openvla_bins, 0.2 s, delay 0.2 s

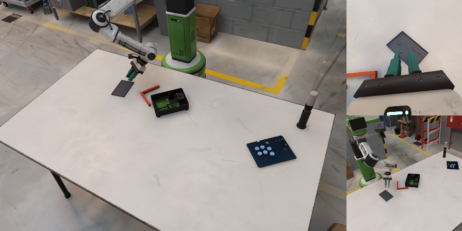R -277 -241 1711, -62 69 38, -51 -72 48, 22. Base. Camera 1897, -9 -68 -73

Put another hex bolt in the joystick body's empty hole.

111 134 142 112 133 141 59 128 128 128
